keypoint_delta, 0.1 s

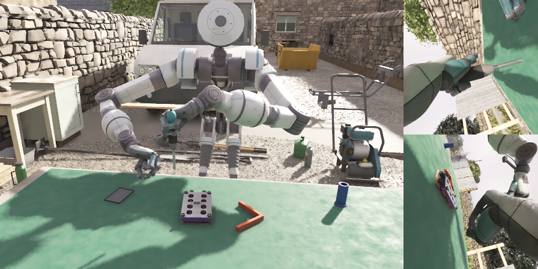R -227 584 1143, 3 55 -83, 86 -43 -26, 0, tips 25 49 133, 28 65 135, 9 55 82. L -114 357 1000, -14 36 -92, 99 0 -15, 0, tips 85 -118 97, 30 -39 89, 7 -40 73. Base. Camera 689, 0 33 95, 100 0 0

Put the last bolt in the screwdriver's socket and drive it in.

R507505499516480488518482494t501503498i501497498m500499500 L493500505512502500512502498t498500500i501500493m500495498 B500500500
